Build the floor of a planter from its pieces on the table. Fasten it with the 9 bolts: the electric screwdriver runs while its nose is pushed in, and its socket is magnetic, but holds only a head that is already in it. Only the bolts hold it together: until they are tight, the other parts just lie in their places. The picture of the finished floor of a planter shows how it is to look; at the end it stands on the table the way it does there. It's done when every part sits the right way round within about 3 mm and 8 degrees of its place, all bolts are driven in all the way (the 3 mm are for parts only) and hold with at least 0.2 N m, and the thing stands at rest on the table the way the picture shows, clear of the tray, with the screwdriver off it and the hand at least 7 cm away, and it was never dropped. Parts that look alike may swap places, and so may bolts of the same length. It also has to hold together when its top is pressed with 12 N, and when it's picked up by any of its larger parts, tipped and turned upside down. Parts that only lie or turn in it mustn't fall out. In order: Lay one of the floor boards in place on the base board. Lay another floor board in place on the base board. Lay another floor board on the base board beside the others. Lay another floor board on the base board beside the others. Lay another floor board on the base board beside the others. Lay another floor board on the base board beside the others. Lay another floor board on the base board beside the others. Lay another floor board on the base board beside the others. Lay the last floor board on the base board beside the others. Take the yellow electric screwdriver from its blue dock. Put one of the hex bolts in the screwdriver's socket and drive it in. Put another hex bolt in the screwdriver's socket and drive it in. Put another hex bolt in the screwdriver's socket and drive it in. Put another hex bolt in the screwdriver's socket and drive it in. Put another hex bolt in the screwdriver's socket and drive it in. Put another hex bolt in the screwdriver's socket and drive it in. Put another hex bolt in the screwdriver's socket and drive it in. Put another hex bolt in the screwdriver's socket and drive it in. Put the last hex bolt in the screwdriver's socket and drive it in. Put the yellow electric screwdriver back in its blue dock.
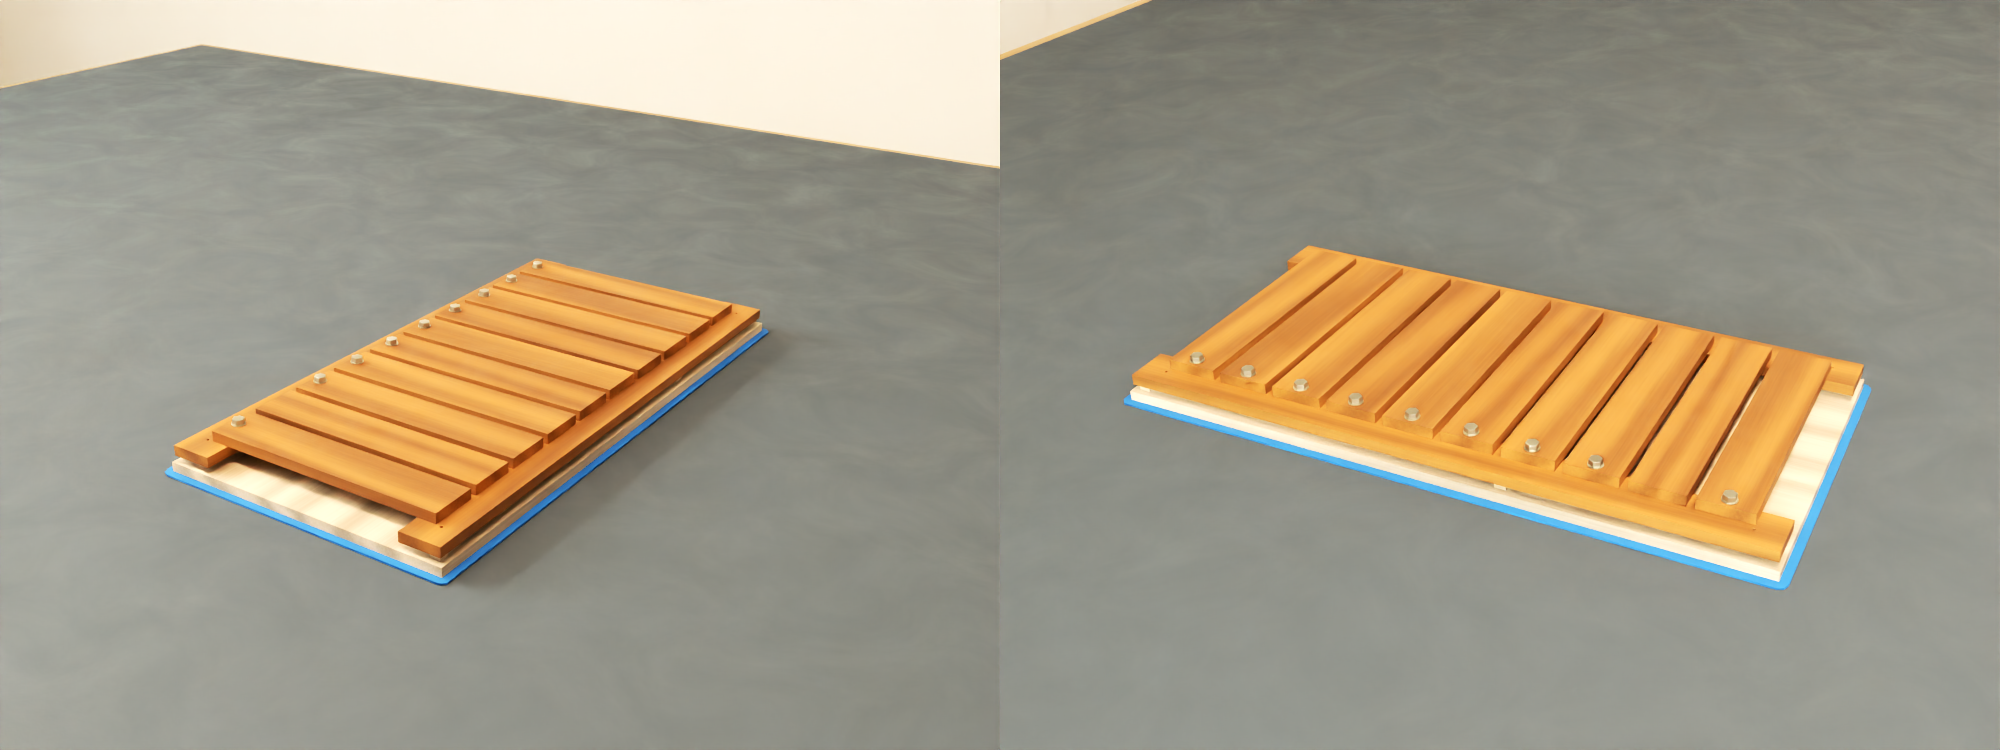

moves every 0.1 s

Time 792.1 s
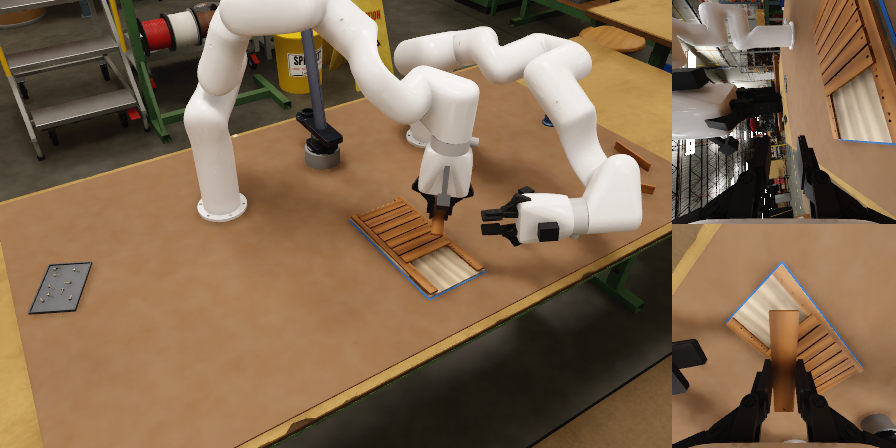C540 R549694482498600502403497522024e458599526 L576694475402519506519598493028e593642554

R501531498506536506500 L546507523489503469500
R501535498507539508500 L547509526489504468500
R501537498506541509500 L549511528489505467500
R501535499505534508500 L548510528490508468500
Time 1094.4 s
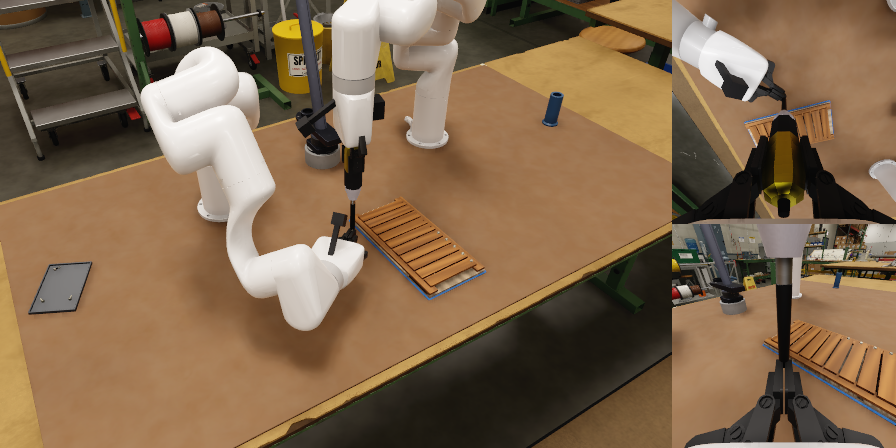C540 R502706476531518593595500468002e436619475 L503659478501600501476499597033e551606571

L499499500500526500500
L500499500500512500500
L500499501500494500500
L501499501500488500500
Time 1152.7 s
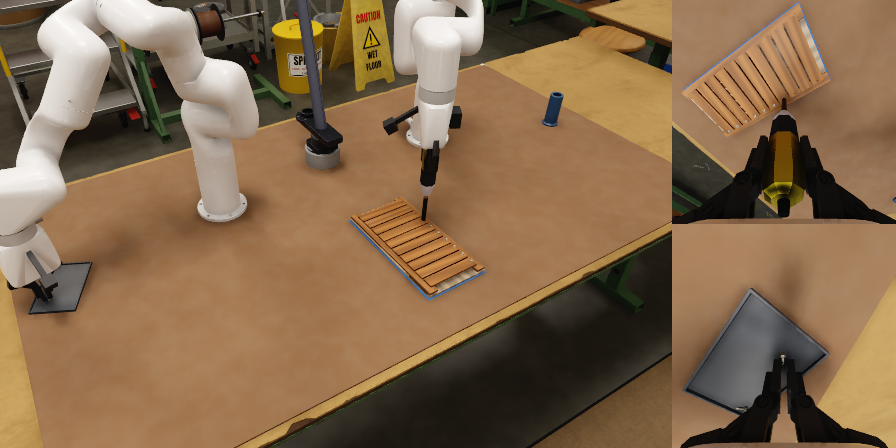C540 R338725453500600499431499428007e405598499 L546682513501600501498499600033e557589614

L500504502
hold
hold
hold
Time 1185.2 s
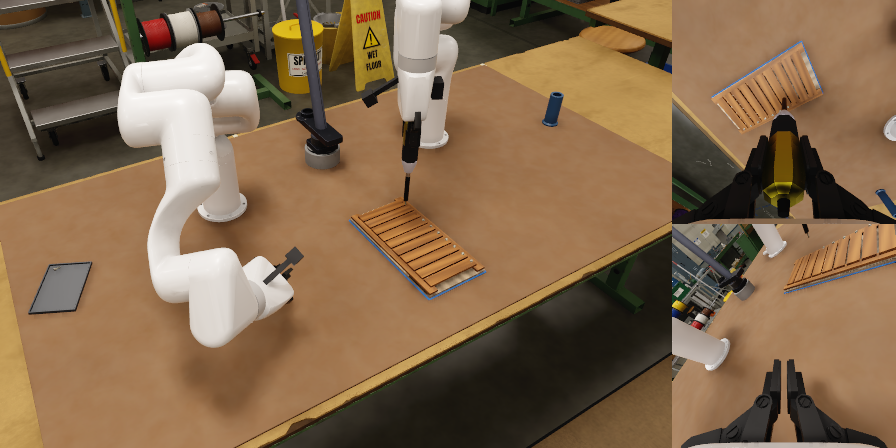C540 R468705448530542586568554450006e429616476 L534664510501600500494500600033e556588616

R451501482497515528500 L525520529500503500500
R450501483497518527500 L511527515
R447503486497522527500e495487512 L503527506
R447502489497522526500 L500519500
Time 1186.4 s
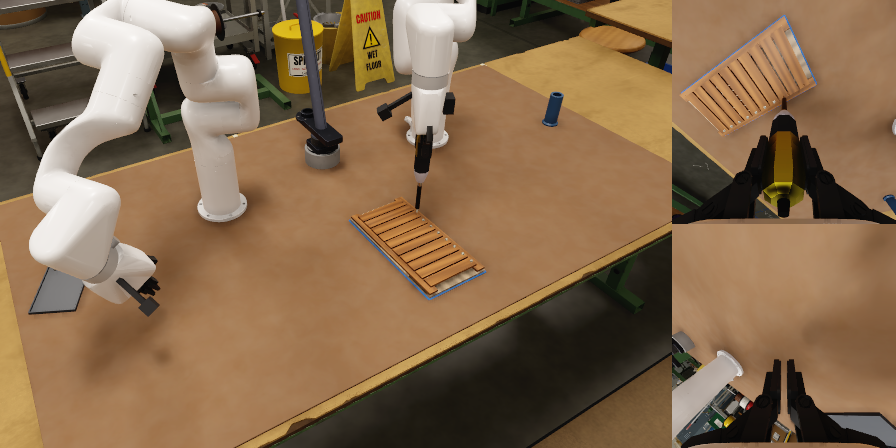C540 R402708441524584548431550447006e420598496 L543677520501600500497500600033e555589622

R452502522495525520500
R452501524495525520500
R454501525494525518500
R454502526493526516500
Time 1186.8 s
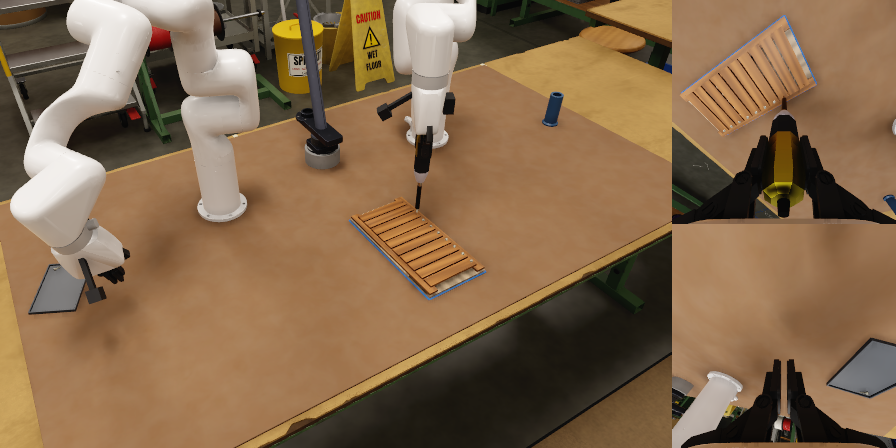C540 R379709452513594533404520480006e417592508 L543677520501600500497500600033e555589622

R455502526493527514500
R458501524492526512500
R456501526491527510500
R453502530491528509500
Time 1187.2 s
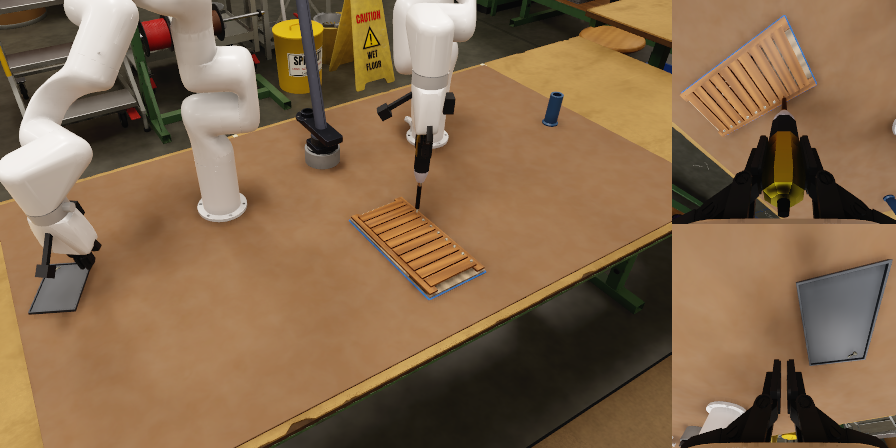C540 R360710462507598518402503519006e412590519 L543677520501600500497500600033e555589622

R455502530491528508500
R458502528491527507500
R464510523491523505500
R473519517493517503500
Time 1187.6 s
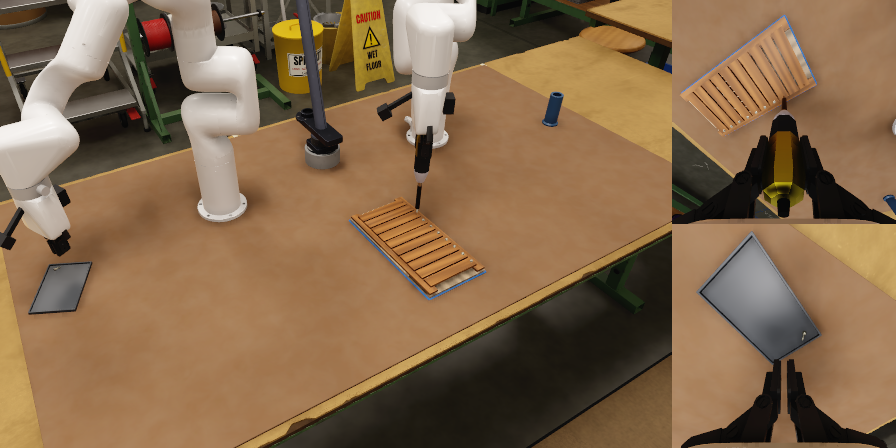C540 R342711474502600503416500555006e410590524 L543677520501600500497500600033e555589622

R485526510497509502500
R494526504499503502500
R501519500
hold
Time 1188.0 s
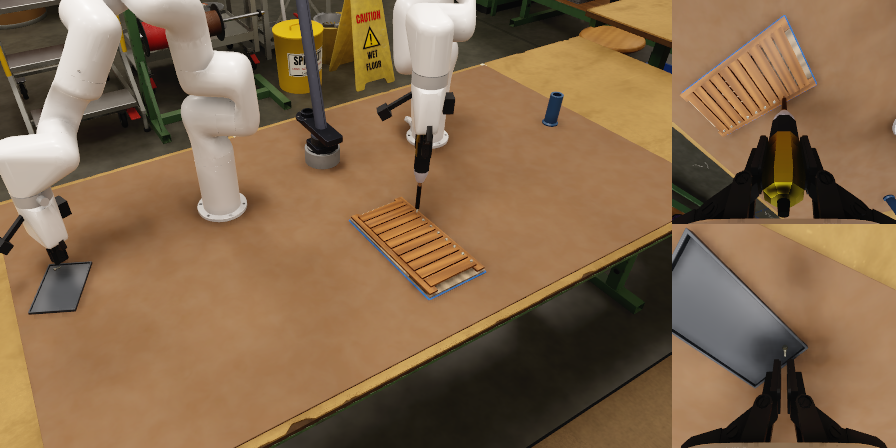C540 R339721477500600500421500562006e409592512 L543677520501600500498500600033e555589622

hold
R501500499
hold
hold
hold
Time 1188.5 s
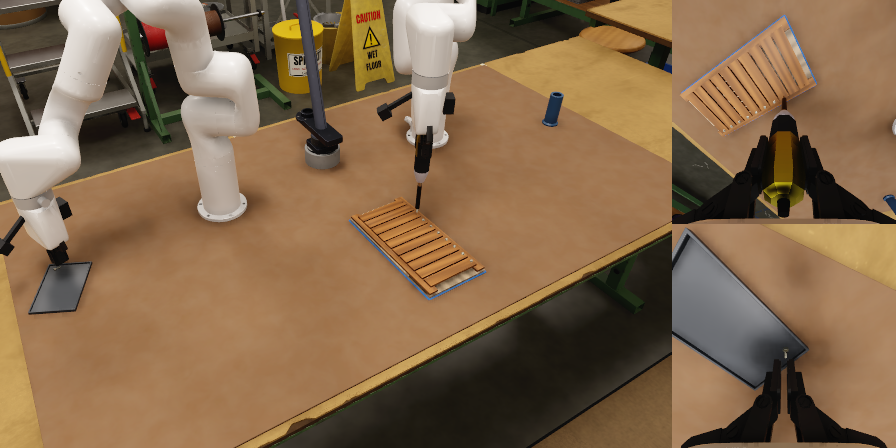C540 R338721477499600500421500561006e409592512 L543677520501600500497500600033e555589622

hold
hold
hold
hold
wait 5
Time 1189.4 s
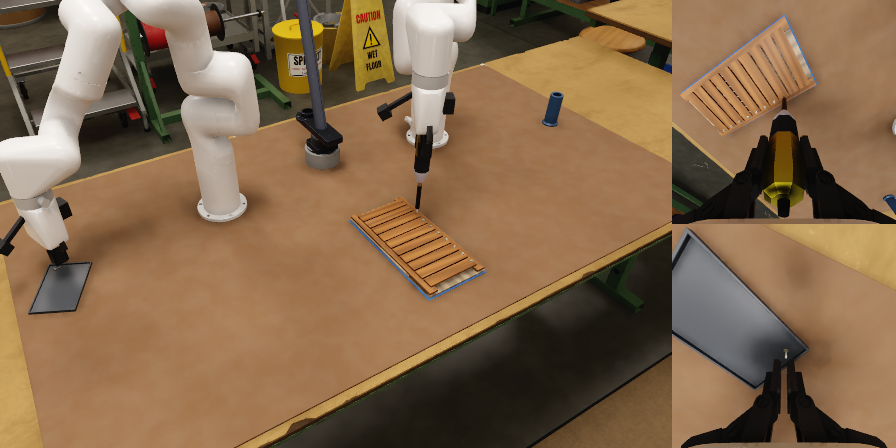C540 R339721476499600500421500561006e409592512 L543677520501600500497500600033e555589622

hold
hold
hold
hold
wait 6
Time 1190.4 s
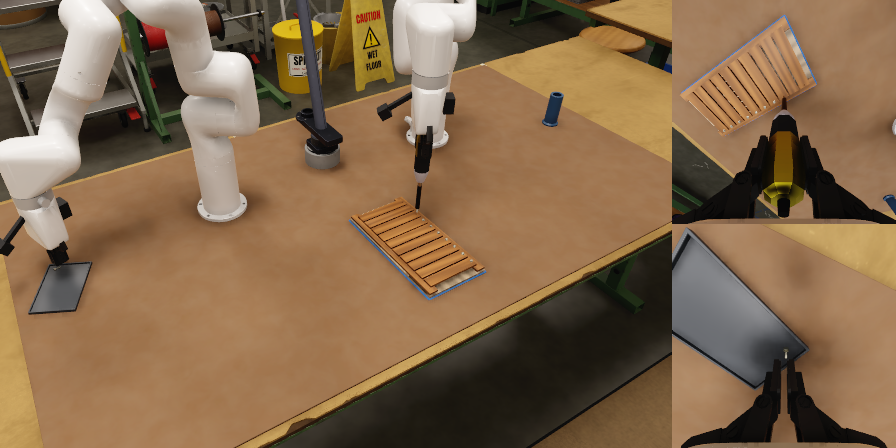C540 R339721476499600500421500561006e409592512 L543677520501600500497500600033e555589622

hold
hold
hold
hold
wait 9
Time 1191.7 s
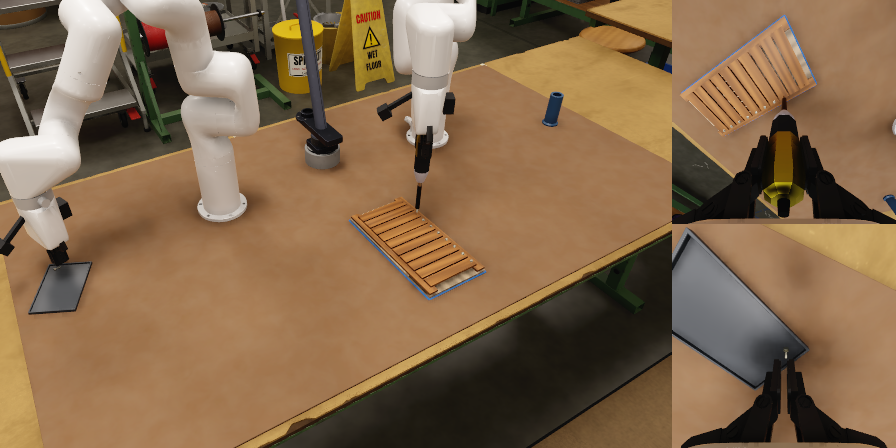C540 R339721476499600500421500561006e409592512 L543677520501600500497500600033e555589622

hold
hold
hold
hold
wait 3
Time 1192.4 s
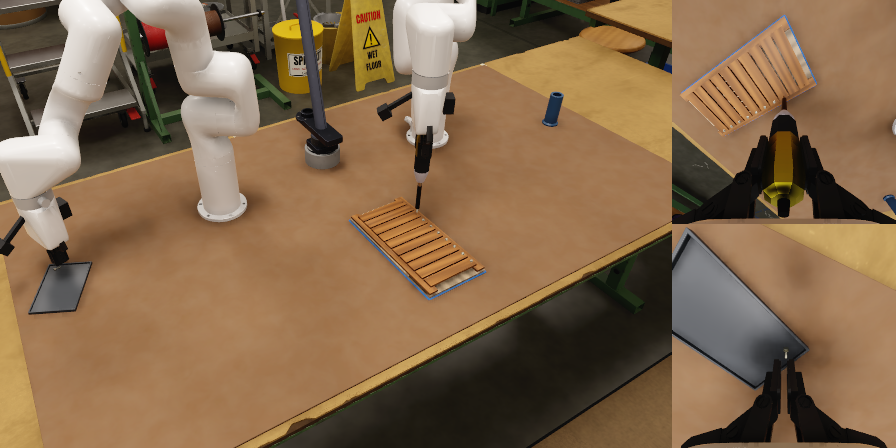C540 R339721476499600500421500561006e409592512 L543677520501600500497500600033e555589622

hold
hold
hold
hold
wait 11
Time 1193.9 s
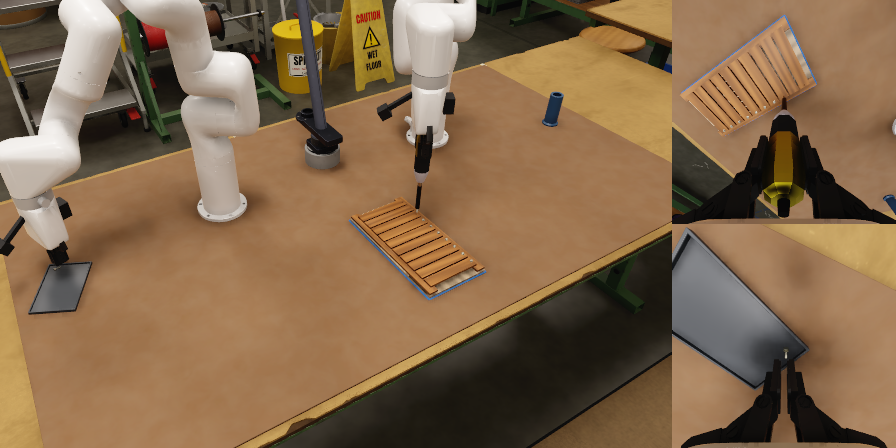C540 R339721476499600500421500561006e409592512 L543677520501600500497500600033e555589622

R500500500501500499500
R499501500509496495500 L499500500
R498501500518491490500 L498501499
R498501498523488486500 L498501499
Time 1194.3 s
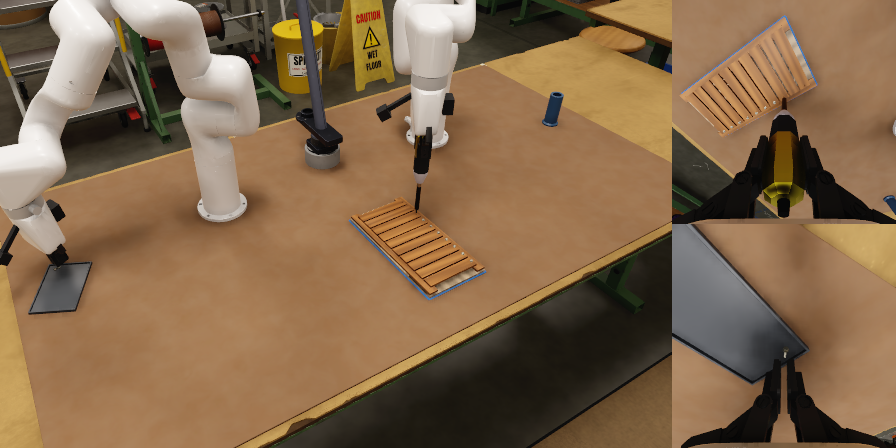C540 R338722477508598517416497554006e408595505 L543678520501600500497500600033e555589622

R497501499525488484500 L499500500
R498503499520491486500 L500500500
R499505500513494491500 L500501500
R500505501506497496500 L500502500
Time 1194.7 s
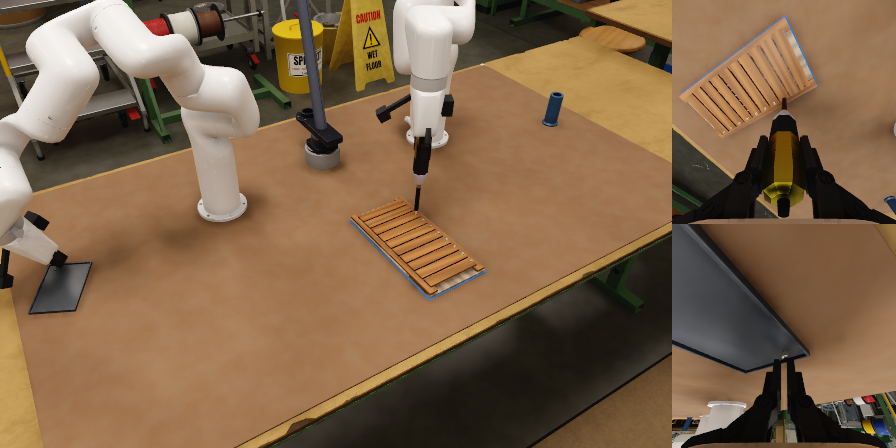C540 R337723476519589542410499544006e404605489 L543679519501600500497500600033e555589622

R500503499 L500502501
R499502499 L500502501
R499502500
R500502499
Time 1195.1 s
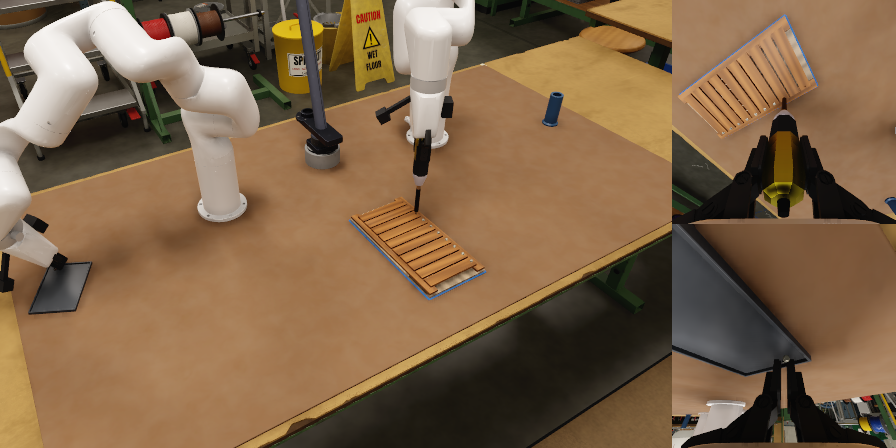C540 R337724476520588542410499543006e403607487 L543679520501600500497500600033e555589621

R500502500
hold
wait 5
L500499500501500500500
hold
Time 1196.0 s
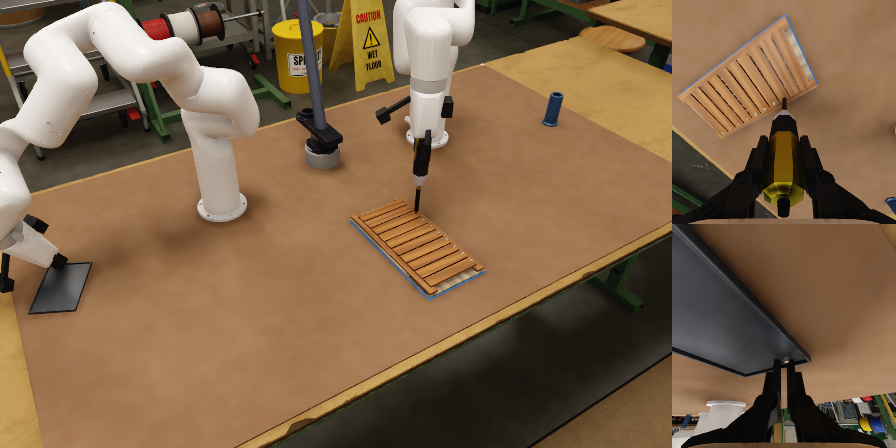C540 R337724476520588542410499543006e403607487 L543679520501600500497500600033e555589621

hold
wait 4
R500501500500500500495
L500501500
L500502500
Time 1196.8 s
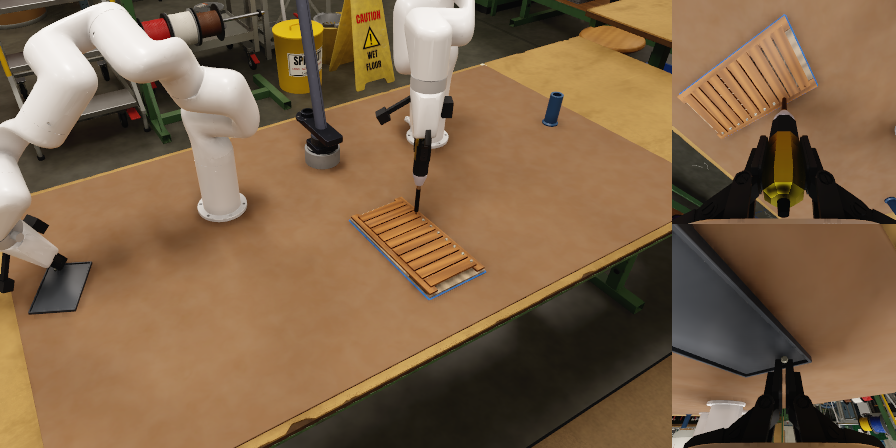C540 R337724476520588542410500543003e403607487 L543680520501600500497500600033e555589621

L500503500
L500503500
L500504501
L500505501
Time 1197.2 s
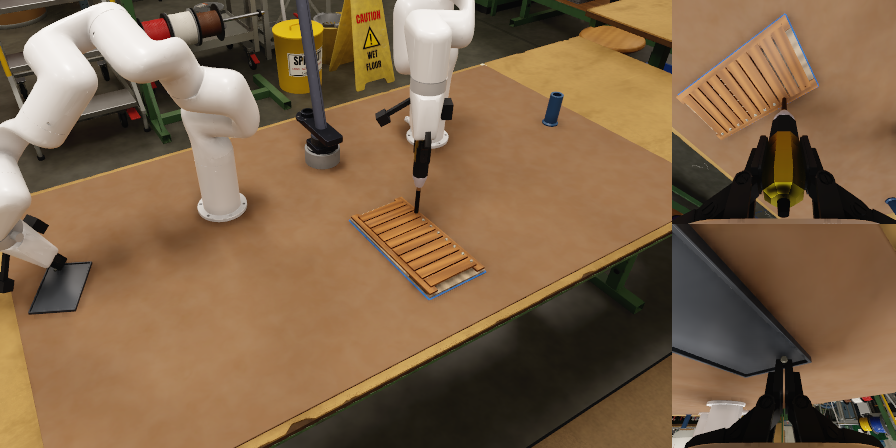C540 R337724476520588542410500543002e403607487 L543681519501600501497499600033e555589621

hold
R501499500 L499504501
R501495499 L500504501
R502494495 L500505501
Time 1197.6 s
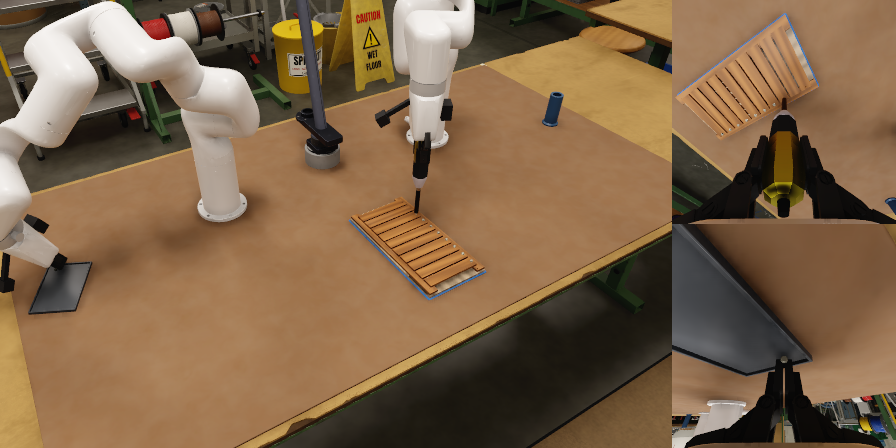C540 R338724476520588542410499543002e403606487 L542681519501600501498499600033e555589620

R502495490
R504500488
R502502490
R501504495
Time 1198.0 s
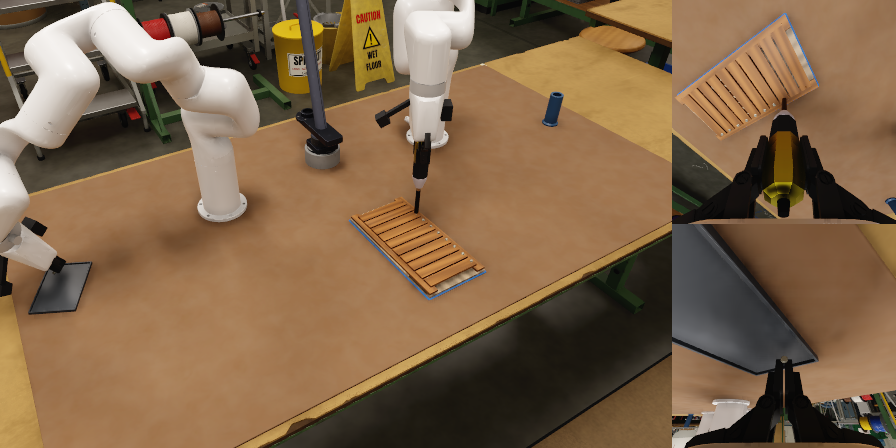C540 R339723472520588543410499543002e404607486 L542681519501600501498499600033e555589620

R500504498 L501504502
R500503499
L500504502
R500500500500500500514 L500505502
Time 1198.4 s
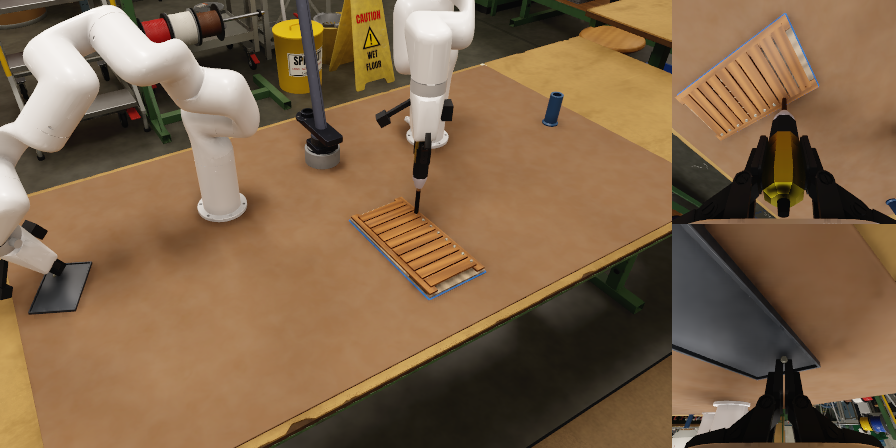C540 R339724471520588542410499543002e404608486 L543681519501600500497500600033e555589620

hold
hold
L500504501
R500500500496500502505
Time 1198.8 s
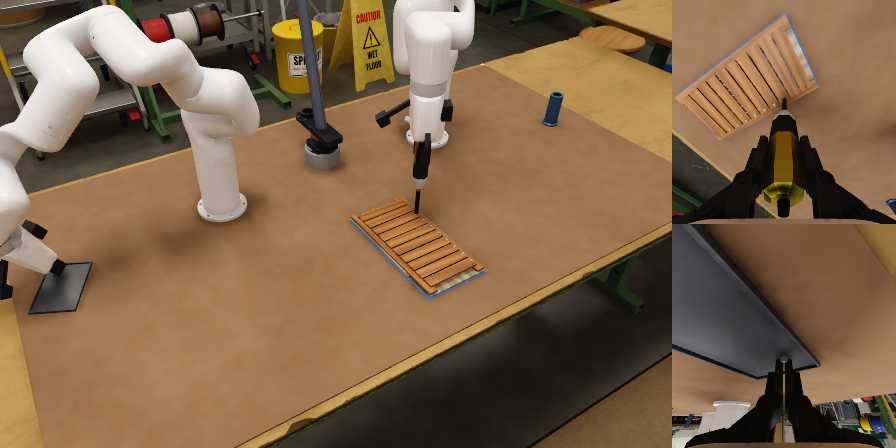C540 R339724471520588542410499543002e404608486 L543681519501600500497500600033e555589620

R500501501488500505500
R501502502482500508500 L500505502
R502503503479500511500
R502503501478500511500 L500505501
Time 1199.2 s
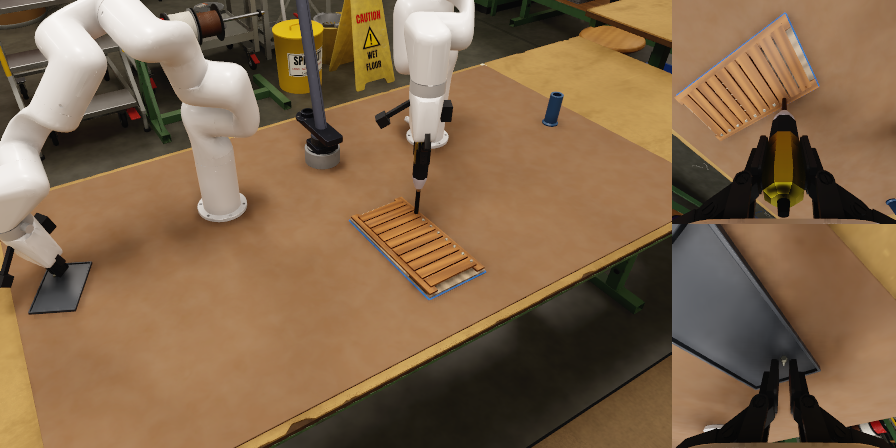C540 R339725471510597522410500543011e406599496 L542682519501600501497500600033e555589620

R501503503479500510497
R501502503485500508500 L500505502
R500501502
R499501500
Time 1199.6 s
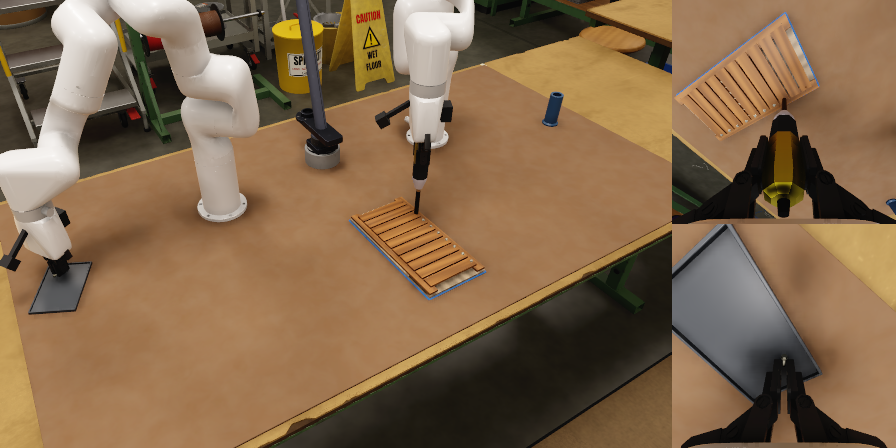C540 R339725472500600501410500543006e407594506 L542682519501600501497500600033e555589620

R499501500
R500501500499500500500
hold
hold
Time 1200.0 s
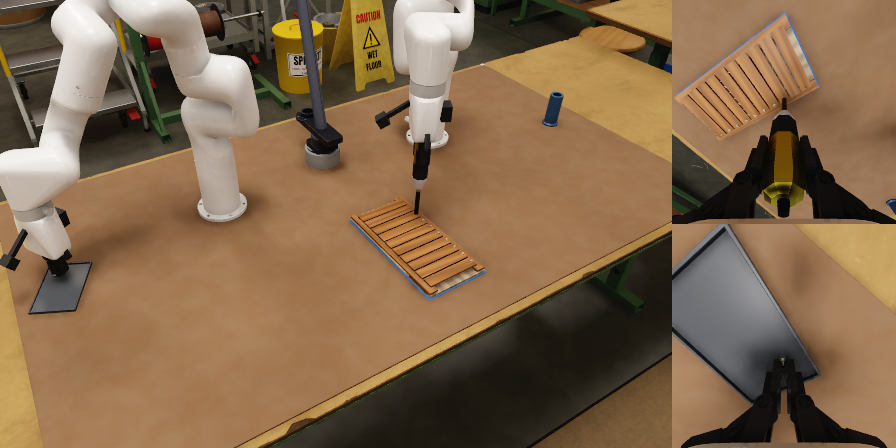C540 R339726472500600499410500543006e407594507 L542682519501600500497500600033e555589620

hold
L500505501
hold
hold
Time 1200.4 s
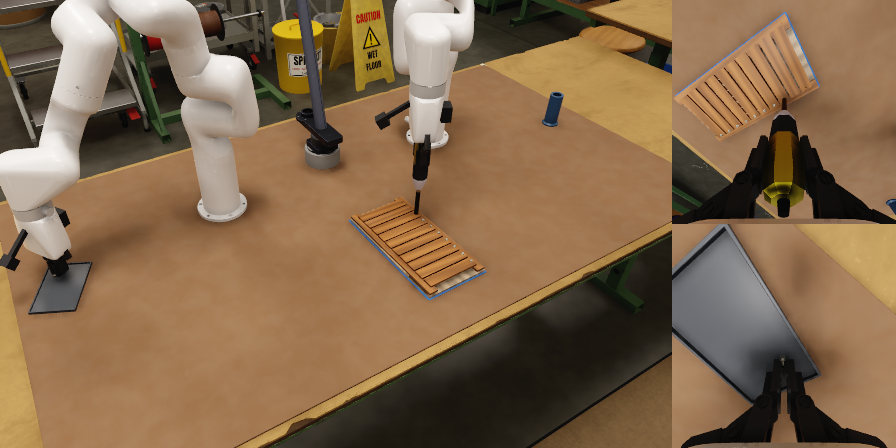C540 R339726472500600500410500543006e407594507 L542682519501600501497499600033e555589620

L500505501
hold
hold
L500504502
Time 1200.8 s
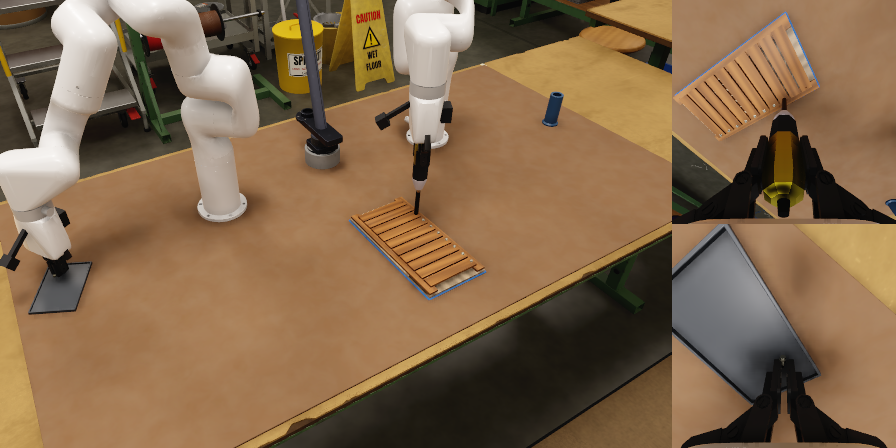C540 R339726472500600500410500543006e407594507 L542682519501600501497499600033e556588620

hold
L500505502
L500505501
hold
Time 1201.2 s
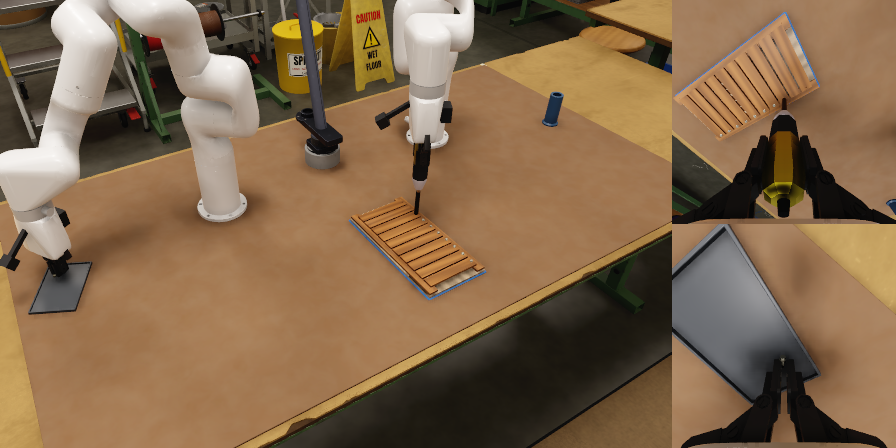C540 R339726472500600500410500543006e407594507 L542682519501600501497499600033e555589620

L500505501
hold
hold
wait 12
R501501500500500500495
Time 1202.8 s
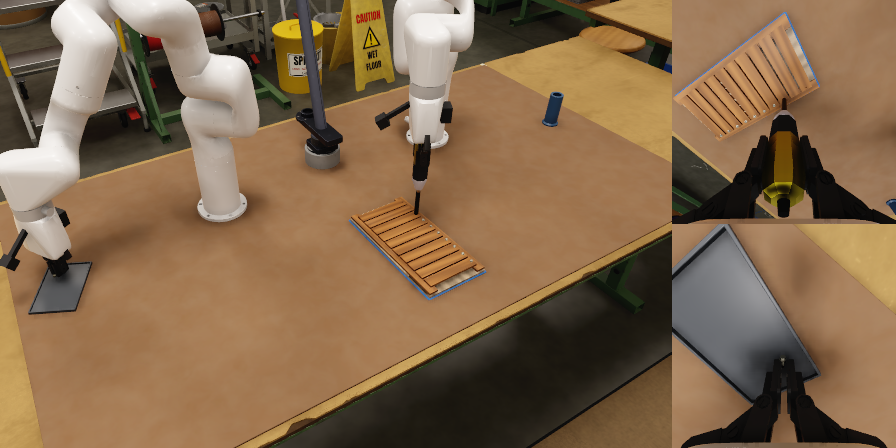C540 R339726472500600500410500543006e407594507 L542682519501600501497499600033e555588620

hold
hold
hold
R500498500
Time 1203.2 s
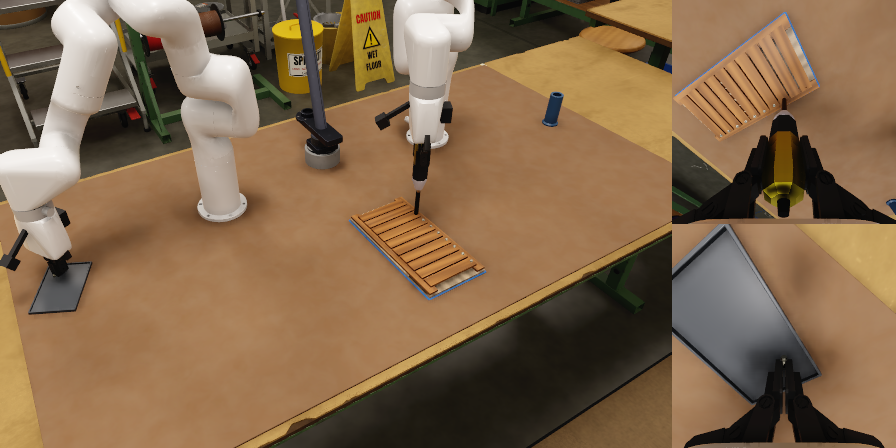C540 R339726472500600500410500543002e407594507 L542682519501600501497499600033e556588620

hold
R499501500
R500503500
hold
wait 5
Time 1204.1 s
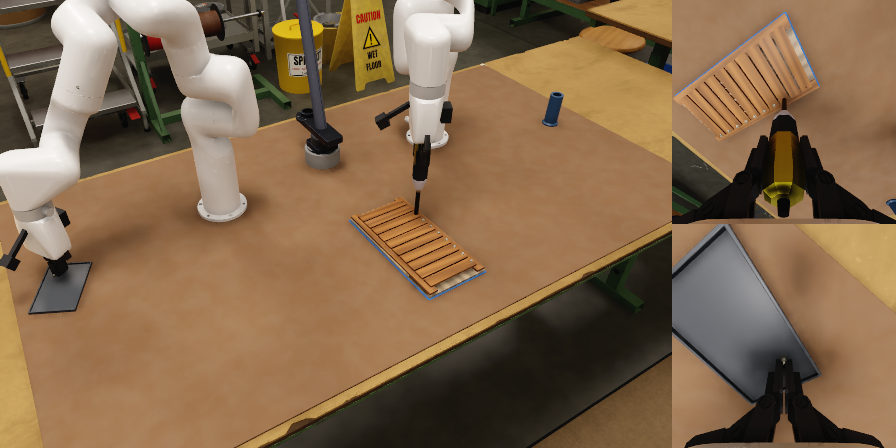C540 R339726472500600500410500543002e407594507 L542682519501600501497499600033e556588620

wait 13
R500500500
R501494500 L500501501
R501484500 L500497501
R500468499 L500494501
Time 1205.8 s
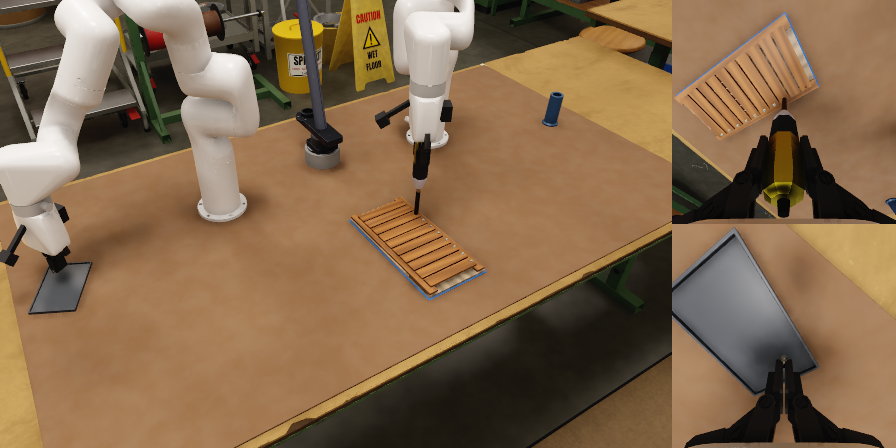C540 R339723472500600499410500543002e408593510 L542682519501600501498499600033e555589620

R501456499 L500491501
R509452493502495499500 L498478498
R520456487505488497500 L494466495
R532468478509480495500 L484466483
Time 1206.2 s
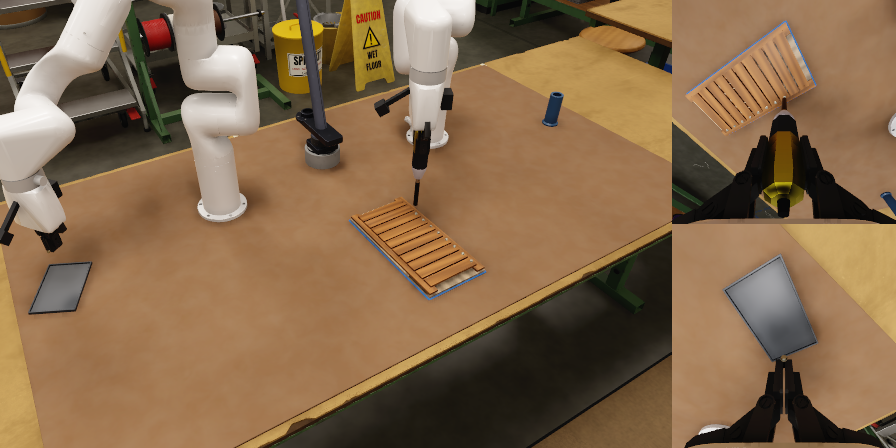C540 R344705469501600502407500536002e410589529 L542674519501600501497499600033e555589621

R539483475511475494500 L472475471
R547496470512471493500 L464484464
R547502470511471492500 L461487461
R548504472510472490500 L460489461
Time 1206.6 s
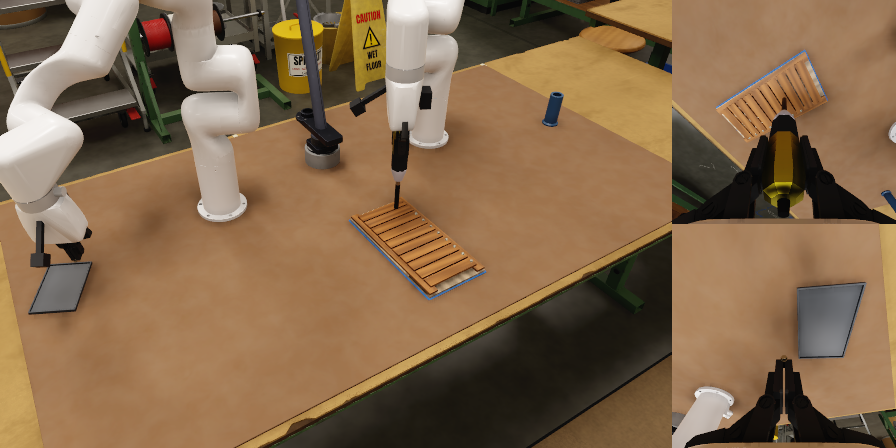C540 R363701457506598520400508494002e412589523 L526666503501600502497498600033e558589606

R548503472509471488500 L459488459
R550503472509472486500 L460487459
R552502471508473484500 L463488459
R552503473507474482500 L465489461499492501500
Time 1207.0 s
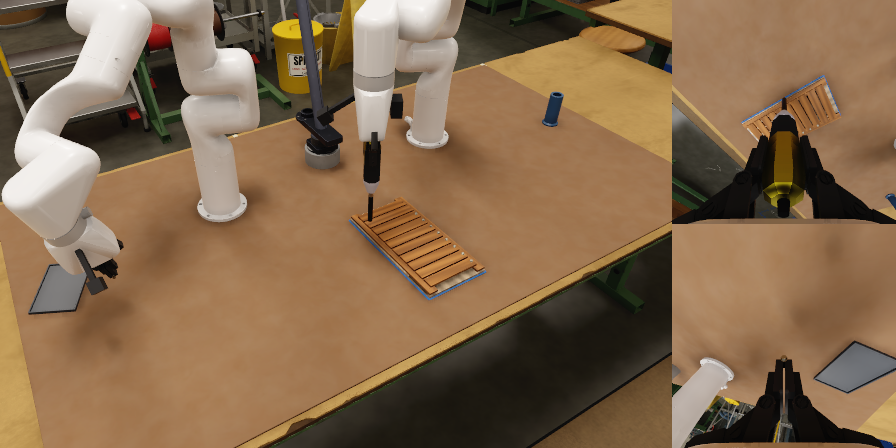C540 R382702447513593534411526462002e417592509 L512662488501600502497498600033e558597583

R552504476506474480500 L466489465499481501500
R551506482506475479500 L478492477499467500500
R552505485505475478500 L491494489499456500500
R554504487505474476500 L499496496499449500500
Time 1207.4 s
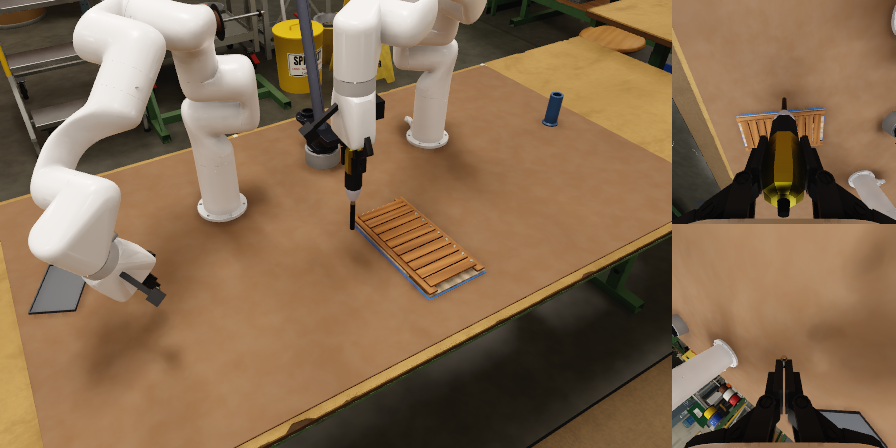C540 R407704438524583551448555434002e421598496 L503660478500600502447498585033e551606571

R555503489505474476500 L501497499499449500500
R555503493505475476500 L501498500500453500500
R557504498505475475500e510519476 L501497500500460500500
R556504504504476474500 L501498500500476500500
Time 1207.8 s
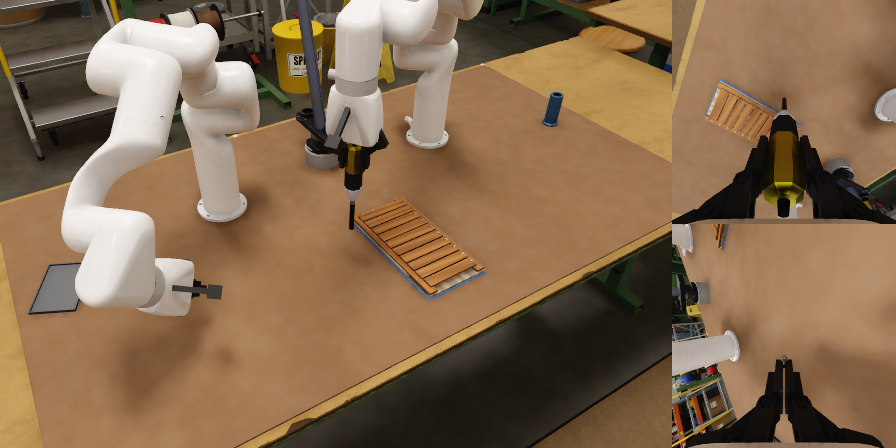C540 R427705436528571564490569428002e424606485 L503659478499600502409498541033e550606572

R556504510504477474500 L500499500499491499500
R553505514504479475500
R554505516504479474500 L500499500500500500500
R553505520504481473500 L501498500
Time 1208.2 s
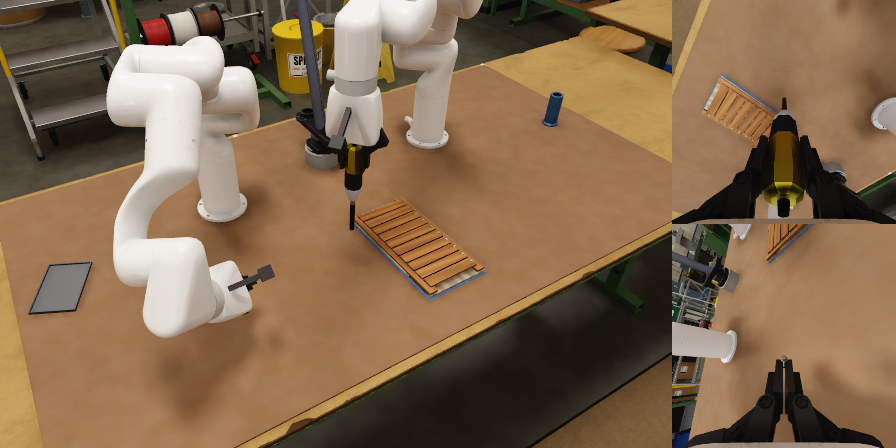C540 R453707443528554579545565440002e428612479 L503659478499600501406499534033e550605573

R550503523504483473500
R549502523503486471500
R552501521503487470500
R550502520503490471500e510516490
